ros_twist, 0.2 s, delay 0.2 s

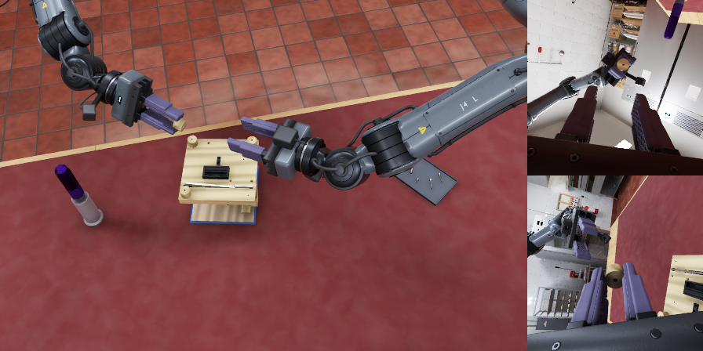R 413 -63 319, 0 98 -21, 45 -19 -87, 22. L 400 84 343, 0 -99 -12, 100 1 -5, 42. Base. Camera 874 406 1078, -47 -28 -84, -46 89 -4

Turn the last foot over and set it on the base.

right_twist: {linear: {x: -0.022, y: 0.086, z: 0.038}, angular: {x: 0.31, y: -0.48, z: 0.02}}
right_gripper: {position: 0.000}
left_twist: {linear: {x: -0.002, y: -0.012, z: 0.008}, angular: {x: -0.07, y: -0.03, z: -0.01}}
left_gripper: {position: 0.042}
cmd_vel: {linear: {x: 0.000, y: 0.000}, angular: {z: 0.00}}
